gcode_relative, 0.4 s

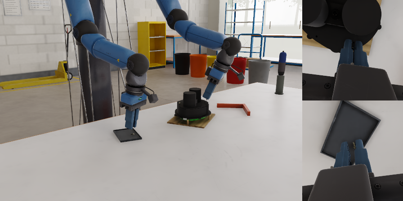R 468 -187 44, -18 -4 -98, -31 95 1, 13. L 517 173 101, -35 -18 -92, -44 90 0, 6. Base. Camera 1276 -755 389, -75 61 -25, 64 77 -1

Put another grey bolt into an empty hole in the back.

T2 G91 G1 X-6.0 Y-1.4 Z-6.4 A-0.4 B0.4 C0.0 S0.0
